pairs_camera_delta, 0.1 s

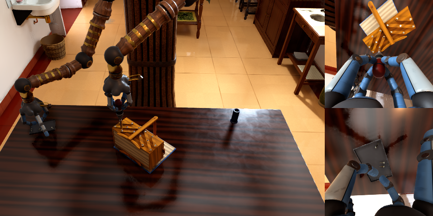R -751 89 1651, -2 75 67, -77 42 -49, 12, tips 0 -15 163, 144 0 160, 0 16 163, -146 0 157. L -212 -14 1334, -4 72 69, 88 36 -32, 28, tips 0 23 177, 22 0 177, 1 -24 178, -24 0 178. Base. Camera 1982, 2 -75 -66

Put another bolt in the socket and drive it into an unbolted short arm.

R: position x=+0 y=+0 z=+0 grip=+1 thumb thumb_x=+0 thumb_y=+0 thumb_z=+0 index index_x=+3 index_y=+0 index_z=-3 middle middle_x=+0 middle_y=+0 middle_z=+0 ring ring_x=+1 ring_y=+0 ring_z=+1 | L: position x=+0 y=+1 z=+1 rotation rx=+0.1 ry=+0.0 rz=+0.0 grip=-15 thumb thumb_x=+3 thumb_y=-28 thumb_z=-18 index index_x=-38 index_y=+1 index_z=-27 middle middle_x=+0 middle_y=+42 middle_z=-31 ring ring_x=+36 ring_y=+1 ring_z=-25 | base forward=+0 left=+0 turn_left=+0.0
